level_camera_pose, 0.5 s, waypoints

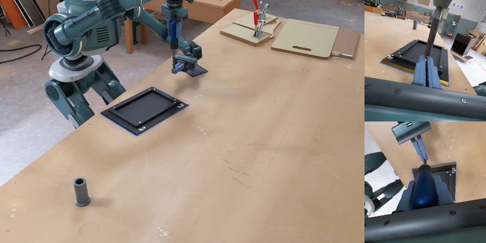R -21 716 1676, -1 100 -1, 78 0 -62, 35. L -16 900 1684, -48 2 -88, -88 0 48, 2. Base. Camera 991, 1 58 82, 100 -2 0
R495679669499600499578500438035 L496725671452502412412500548002 B500500500

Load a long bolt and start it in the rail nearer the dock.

R495681669500600500578500437000 L496725671452502412412500548005 B500501500
